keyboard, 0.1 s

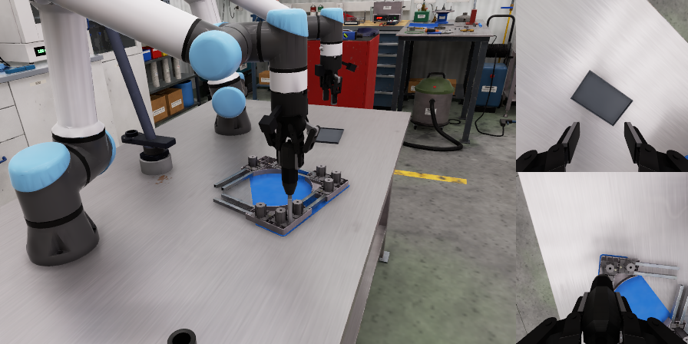R 56 338 776, 1 100 0, -83 1 56, 34. L 246 373 1381, 1 100 -1, 27 -1 -96, 60. Camera 1283, -2 43 90, 100 4 0

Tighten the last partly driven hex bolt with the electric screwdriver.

R> r4 w1 x9
